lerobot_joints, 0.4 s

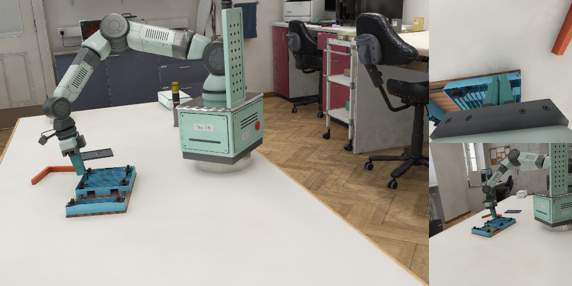R joints -22 70 36 83 -42 53 -143, 367 328 806, -16 -11 -98, 56 -83 0, 6. Camera -783 1411 1347, 48 -83 -30, -87 -48 -6
{"j1.pos": -21.7, "j2.pos": 69.7, "j3.pos": 35.8, "j4.pos": 82.6, "j5.pos": -41.6, "j6.pos": 53.5, "j7.pos": -143.3, "grip.pos": 6}

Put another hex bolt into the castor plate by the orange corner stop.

{"j1.pos": -21.7, "j2.pos": 69.7, "j3.pos": 35.8, "j4.pos": 82.6, "j5.pos": -41.6, "j6.pos": 53.5, "j7.pos": -143.3, "grip.pos": 22}
